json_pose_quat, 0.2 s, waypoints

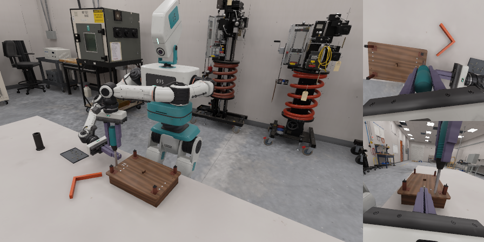R 452 -60 91, 2 99 -16, 100 -3 -3, 2. L 496 -27 201, 2 0 -100, 25 -97 0, 37. Base. Camera 1070 628 687, -81 -42 -40, -48 88 4
{"right": {"position": [0.452, -0.060, 0.091], "rotation": [0.461, -0.554, -0.522, -0.456], "gripper": 0.002}, "left": {"position": [0.496, -0.027, 0.201], "rotation": [0.001, -0.992, -0.128, -0.008], "gripper": 0.037}, "base": [0.000, 0.000, 0.000]}

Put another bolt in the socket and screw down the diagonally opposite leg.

{"right": {"position": [0.452, 0.027, 0.082], "rotation": [0.456, -0.543, -0.529, -0.466], "gripper": 0.003}, "left": {"position": [0.495, -0.028, 0.202], "rotation": [-0.002, -0.992, -0.127, -0.001], "gripper": 0.000}}
